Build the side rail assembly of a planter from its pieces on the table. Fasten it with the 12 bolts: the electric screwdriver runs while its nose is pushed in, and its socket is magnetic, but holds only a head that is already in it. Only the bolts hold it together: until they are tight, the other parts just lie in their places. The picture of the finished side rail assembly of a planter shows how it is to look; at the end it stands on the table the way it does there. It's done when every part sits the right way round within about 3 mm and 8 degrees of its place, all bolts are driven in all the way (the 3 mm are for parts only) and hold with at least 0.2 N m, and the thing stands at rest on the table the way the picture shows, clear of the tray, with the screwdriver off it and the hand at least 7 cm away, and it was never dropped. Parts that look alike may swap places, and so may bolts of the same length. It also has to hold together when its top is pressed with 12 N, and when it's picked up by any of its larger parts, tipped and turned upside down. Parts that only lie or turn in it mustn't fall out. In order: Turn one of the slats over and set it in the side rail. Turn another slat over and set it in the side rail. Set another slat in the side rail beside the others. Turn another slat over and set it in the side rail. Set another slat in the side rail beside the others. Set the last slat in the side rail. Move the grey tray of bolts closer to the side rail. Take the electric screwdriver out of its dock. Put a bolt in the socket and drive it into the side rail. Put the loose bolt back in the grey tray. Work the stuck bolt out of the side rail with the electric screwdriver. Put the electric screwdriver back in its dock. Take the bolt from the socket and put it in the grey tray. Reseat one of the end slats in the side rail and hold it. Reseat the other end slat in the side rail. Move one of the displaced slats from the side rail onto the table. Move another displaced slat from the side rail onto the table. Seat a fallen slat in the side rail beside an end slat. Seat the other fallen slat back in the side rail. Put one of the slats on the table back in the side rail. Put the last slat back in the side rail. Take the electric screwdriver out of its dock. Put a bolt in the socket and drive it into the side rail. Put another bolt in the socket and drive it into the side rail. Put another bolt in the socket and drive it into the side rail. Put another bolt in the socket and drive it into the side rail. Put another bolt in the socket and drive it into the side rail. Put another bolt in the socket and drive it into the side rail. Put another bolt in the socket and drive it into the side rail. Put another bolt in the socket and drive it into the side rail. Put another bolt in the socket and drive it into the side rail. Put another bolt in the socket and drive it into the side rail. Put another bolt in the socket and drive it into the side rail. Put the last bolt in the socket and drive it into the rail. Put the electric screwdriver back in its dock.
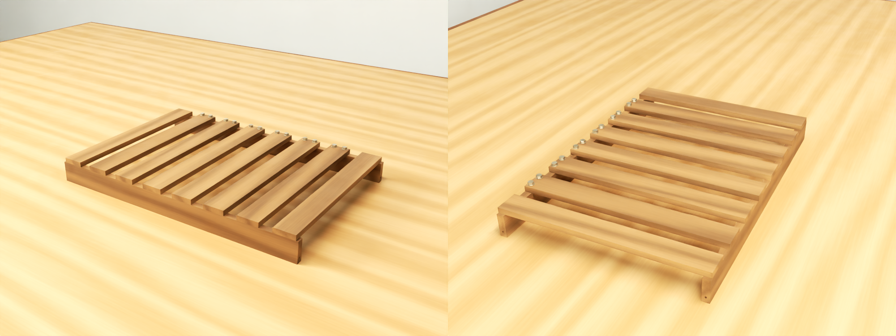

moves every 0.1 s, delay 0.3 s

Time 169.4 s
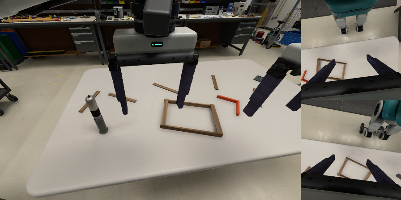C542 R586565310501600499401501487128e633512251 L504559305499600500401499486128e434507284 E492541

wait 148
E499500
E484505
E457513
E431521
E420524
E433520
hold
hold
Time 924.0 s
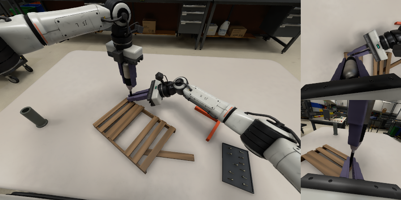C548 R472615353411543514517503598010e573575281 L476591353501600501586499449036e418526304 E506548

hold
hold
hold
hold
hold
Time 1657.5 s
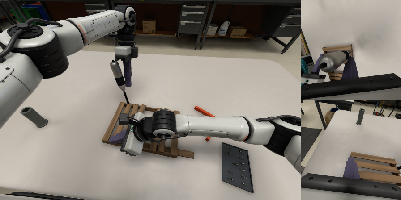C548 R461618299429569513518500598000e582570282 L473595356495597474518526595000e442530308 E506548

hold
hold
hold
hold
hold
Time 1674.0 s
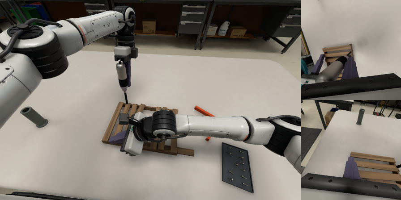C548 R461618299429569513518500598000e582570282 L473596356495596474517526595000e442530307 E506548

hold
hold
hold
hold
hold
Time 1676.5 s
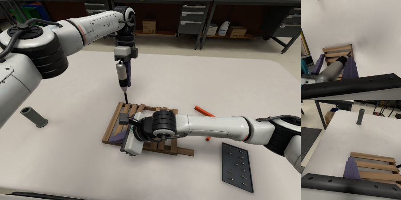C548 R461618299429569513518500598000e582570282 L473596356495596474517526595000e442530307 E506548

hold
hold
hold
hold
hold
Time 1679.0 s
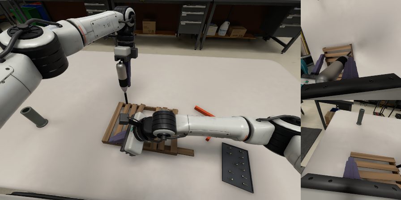C548 R461618299429569513518500598000e582570282 L473596356494596474517526595000e442530307 E506548

hold
hold
hold
hold
hold
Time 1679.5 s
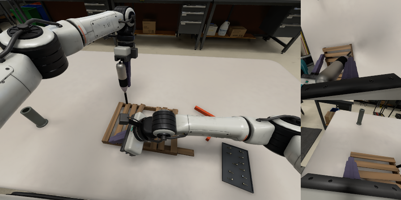C548 R461618299429569513518500598000e582570282 L473596356495596474517526595000e442530307 E506548

hold
hold
hold
hold
hold
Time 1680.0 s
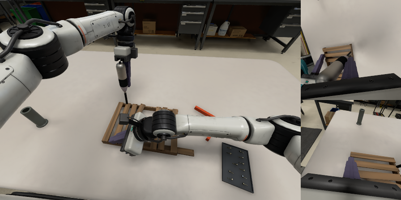C548 R461618299429569513518500598000e582570282 L473596356495596474517527595000e442530307 E506548

hold
hold
hold
hold
hold
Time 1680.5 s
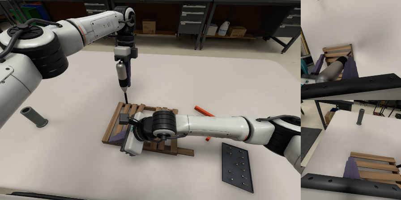C548 R461618299429569513518500598000e582570282 L473596356495596474517527595000e442530307 E506548

hold
hold
hold
hold
hold
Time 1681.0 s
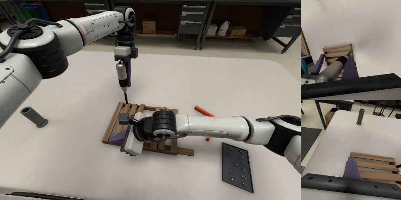C548 R461618299429569513518500598000e582570282 L473596356495596474517526595000e442530307 E506548

hold
hold
hold
hold
hold
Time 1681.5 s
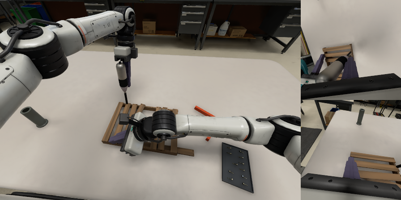C548 R461618299429569513518500598000e582570282 L473596356494596474517527595000e442530308 E506548

hold
hold
hold
hold
hold
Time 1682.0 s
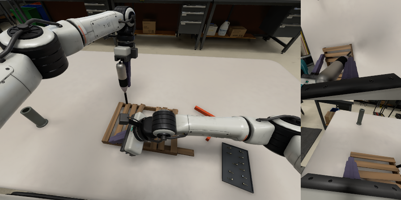C548 R461618299429569513518500598000e582570282 L473596356494596474517527595000e442530307 E506548

hold
hold
hold
hold
hold
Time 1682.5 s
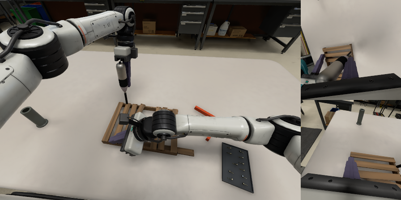C548 R461618299429569513518500598000e582570282 L473596356494596474517527595000e442530307 E506548

hold
hold
hold
hold
hold
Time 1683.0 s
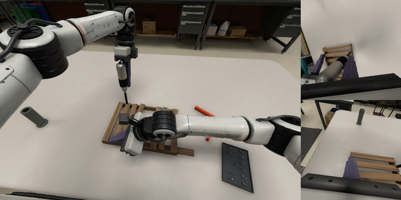C548 R461618299429569513518500598000e582570282 L473596356495596474517527595000e442530308 E506548

hold
hold
hold
hold
hold
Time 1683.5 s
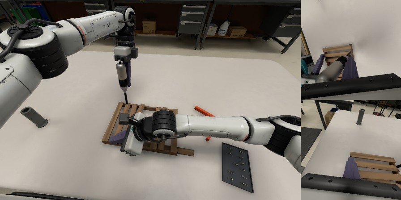C548 R461618299429569513518500598000e582570282 L473596356495596474517527595000e442530308 E506548

hold
hold
hold
hold
hold
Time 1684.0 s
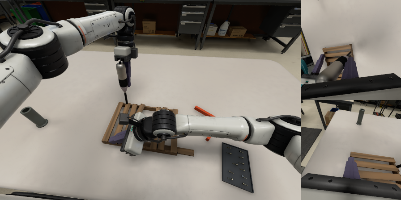C548 R461618299429569513518500598000e582570282 L473596356495596474517527595000e442530307 E506548

hold
hold
hold
hold
hold
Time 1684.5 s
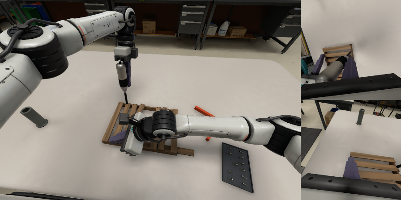C548 R461618299429569513518500598000e582570282 L473596356495596474517527595000e442530307 E506548

hold
hold
hold
hold
hold
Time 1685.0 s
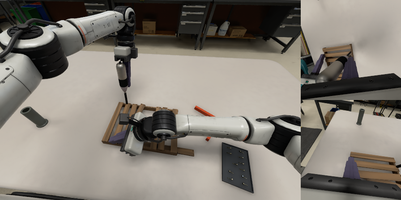C548 R461618299429569513518500598000e582570282 L473596356495596474517527595000e442530308 E506548

hold
hold
hold
hold
hold
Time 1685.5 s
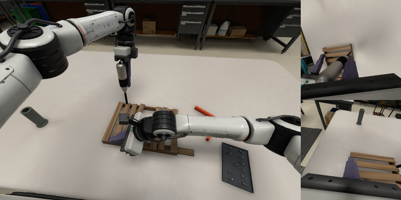C548 R461618299429569513518500598000e582570282 L473596356494596474517527595000e442530308 E506548

hold
hold
hold
hold
hold
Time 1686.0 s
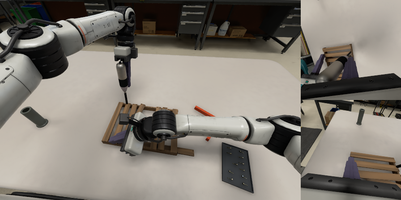C548 R461618299429569513518500598000e582570282 L473596356495596474517527595000e442530308 E506548

hold
hold
hold
hold
hold
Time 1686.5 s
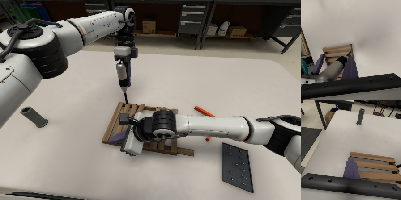C548 R461618299429569513518500598000e582570282 L473596356494596474517527595000e442530308 E506548

hold
hold
hold
hold
hold
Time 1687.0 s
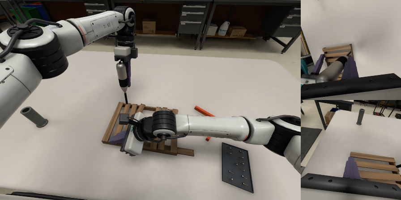C548 R461618299429569513518500598000e582570282 L473596356495596474517527595000e442530308 E506548

hold
hold
hold
hold
hold
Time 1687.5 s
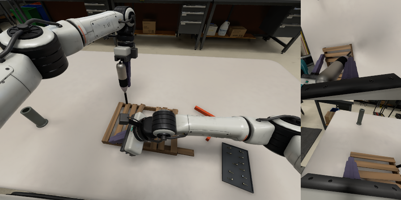C548 R461618299429569513518500598000e582570282 L473596356495596474517527595000e442530308 E506548

hold
hold
hold
hold
hold
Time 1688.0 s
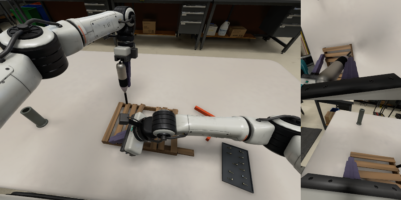C548 R461618299429569513518500598000e582570282 L473596356495596474517527595000e442530308 E506548

hold
hold
hold
hold
hold
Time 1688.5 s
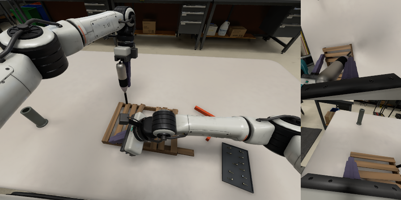C548 R461618299429569513518500598000e582570282 L473596356494596474517527595000e442530308 E506548

hold
hold
hold
hold
hold
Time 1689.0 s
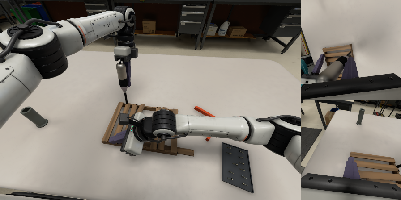C548 R461618299429569513518500598000e582570282 L473596356494596474517527595000e442530308 E506548

hold
hold
hold
hold
hold
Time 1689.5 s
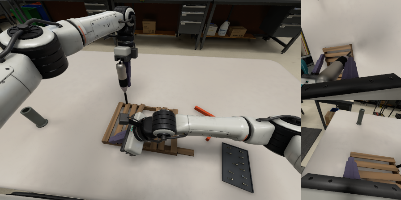C548 R461618299429569513518500598000e582570282 L473596356494596474517527595000e442530308 E506548

hold
hold
hold
hold
hold
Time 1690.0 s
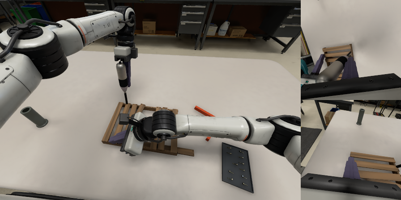C548 R461618299429569513518500598000e582570282 L473596356495596474517527595000e442530308 E506548

hold
hold
hold
hold
hold
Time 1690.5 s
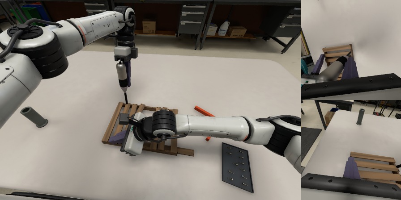C548 R461618299429569513518500598000e582570282 L473596356494596474517527595000e442530308 E506548

hold
hold
hold
hold
hold
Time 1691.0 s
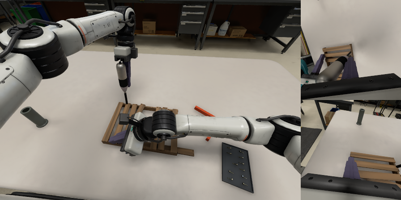C548 R461618299429569513518500598000e582570282 L473596356494596474517527595000e442530308 E506548

hold
hold
hold
hold
hold
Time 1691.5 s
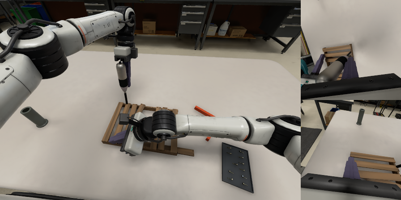C548 R461618299429569513518500598000e582570282 L473596356495596474517527595000e442530308 E506548

hold
hold
hold
hold
hold
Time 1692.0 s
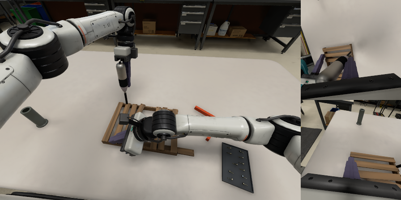C548 R461618299429569513518500598000e582570282 L473596356495596474517527595000e442530308 E506548

hold
hold
hold
hold
hold
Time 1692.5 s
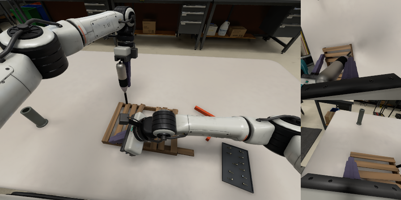C548 R461618299429569513518500598000e582570282 L473596356495596474517527595000e442530308 E506548

hold
hold
hold
hold
hold
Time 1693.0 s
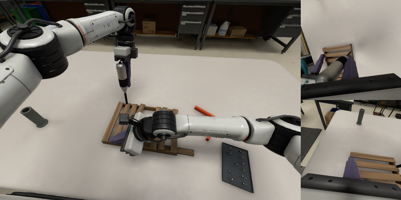C548 R461618299429569513518500598000e582570282 L473596356495596474517527595000e442530308 E506548

hold
hold
hold
hold
hold
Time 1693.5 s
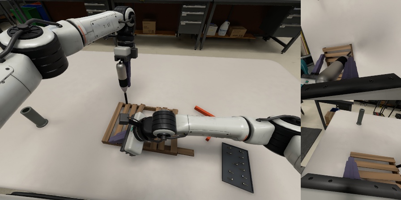C548 R461618299429569513518500598000e582570282 L473596356494596474517527595000e442530308 E506548

hold
hold
hold
hold
hold
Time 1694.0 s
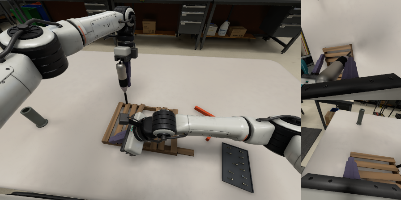C548 R461618299429569513518500598000e582570282 L473596356494596474517527595000e442530308 E506548

R499501501500500500500
hold
hold
hold
R501502500
